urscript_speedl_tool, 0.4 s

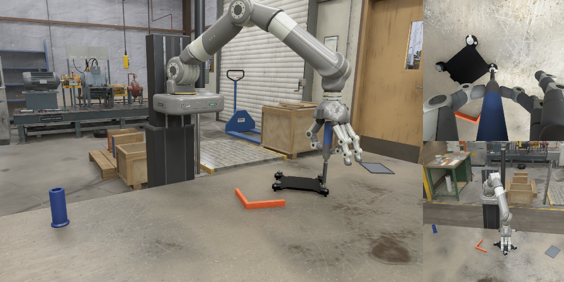R 397 268 1020, 0 100 0, 58 0 -81, 23, tips 0 -26 157, 30 94 176, 0 20 160, -30 94 176. Base. Camera 426, 0 22 98, 100 0 0

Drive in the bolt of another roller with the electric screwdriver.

speedl(in_tool([0.000, 0.000, 0.008, 0.00, 0.00, 0.00]), a=5)
rq_move(242)
set_thumb([0.000, 0.000, 0.000])
set_index([0.000, 0.000, 0.000])
set_middle([0.000, 0.000, 0.000])
set_ring([0.000, 0.000, 0.000])
set_base([0.000, 0.000, 0.000])
